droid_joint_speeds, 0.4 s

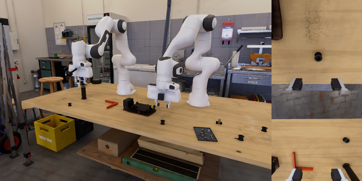R joints -1 10 -1 123 0 47 -2, 618 -378 982, -1 0 -100, -1 -100 0, 50. L joints 2 15 14 135 -7 31 21, 554 221 881, -1 0 -100, 0 100 0, 50. Camera 1516 540 1229, -86 -45 -25, -47 88 0

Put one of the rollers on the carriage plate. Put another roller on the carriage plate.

[-0.20, 0.25, -0.10, 0.07, 0.05, -0.32, -0.33, 0.37, 0.06, 0.35, -0.12, -0.07, -0.15, -0.27, 0.08, 0.37]
